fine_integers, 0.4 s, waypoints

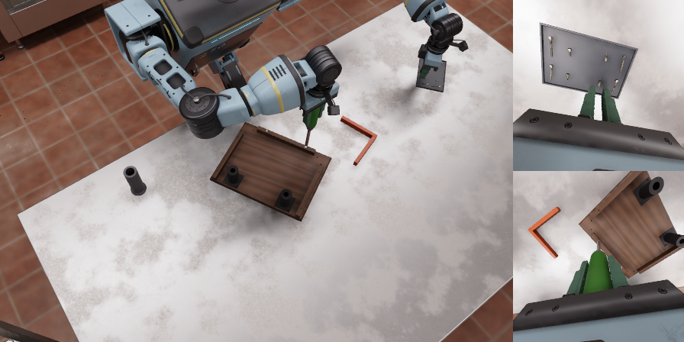R 495 36 961, 0 0 -100, -1 -100 0, 33. L 491 571 789, -1 0 -100, 62 -78 0, 13. Base. Camera 986 -524 1961, -39 29 -88, 59 81 1
49487,3606,96126,-31413,123,-25,3346,49121,57055,78936,-29646,-10294,71,1257,0,0,0

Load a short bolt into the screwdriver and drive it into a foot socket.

49292,3656,97662,-31419,143,-60,0,49253,57350,77553,-29644,-10302,65,1257,-21,12,0
